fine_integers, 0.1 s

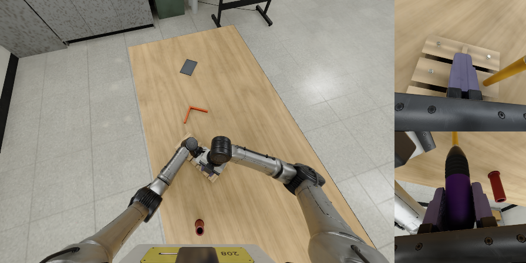R 288 -50 968, -29 19 -94, -56 -83 0, 31. L 330 -84 823, -53 -73 -43, -81 59 0, 0. Base. Head 0 69. Camera 216 0 1615, 37 0 -93, 0 -100 0
28814,-5003,96796,-28641,8763,5186,3139,33009,-8392,82255,9345,-18434,5934,0,0,0,0,1,11958

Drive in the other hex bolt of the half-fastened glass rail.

28838,-4921,96504,-28590,8730,5056,44,32957,-8251,82072,9377,-18456,5891,0,-9,-12,-2,8,11958
